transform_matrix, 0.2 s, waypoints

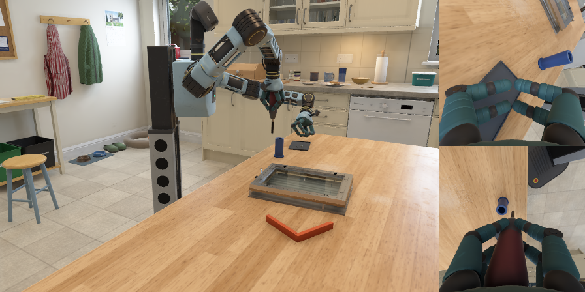R 384 -18 230, 5 15 -99, -81 58 5, 6, tips 19 -11 129, 19 12 128, -19 10 128, -19 -11 129. L 550 126 58, -24 -67 -70, -78 -30 55, 2, tips 19 10 107, 19 -8 107, -19 -9 107, -19 9 107. Base. Camera 198 -1501 485, -4 96 -28, 100 3 -1
right matrix: -0.578 -0.814 0.050 0.384 -0.802 0.578 0.150 -0.018 -0.151 0.047 -0.987 0.230; gripper: 0.006; thumb: 0.019 -0.011 0.129; index: 0.019 0.012 0.128; middle: -0.019 0.010 0.128; ring: -0.019 -0.011 0.129
left matrix: 0.579 -0.780 -0.238 0.550 -0.678 -0.299 -0.671 0.126 0.452 0.550 -0.702 0.058; gripper: 0.002; thumb: 0.019 0.010 0.107; index: 0.019 -0.008 0.107; middle: -0.019 -0.009 0.107; ring: -0.019 0.009 0.107
base: 0.000 0.000 0.000

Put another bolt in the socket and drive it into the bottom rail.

right matrix: -0.492 -0.870 0.028 0.357 -0.863 0.492 0.119 -0.077 -0.117 0.034 -0.992 0.227; gripper: 0.000; thumb: 0.017 0.000 0.124; index: 0.024 -0.007 0.118; middle: -0.014 -0.005 0.120; ring: -0.014 0.008 0.119
left matrix: 0.874 -0.467 -0.132 0.561 -0.474 -0.763 -0.439 0.117 0.104 0.446 -0.889 0.049; gripper: 0.007; thumb: 0.019 0.012 0.109; index: 0.019 -0.012 0.109; middle: -0.019 -0.012 0.109; ring: -0.019 0.012 0.109
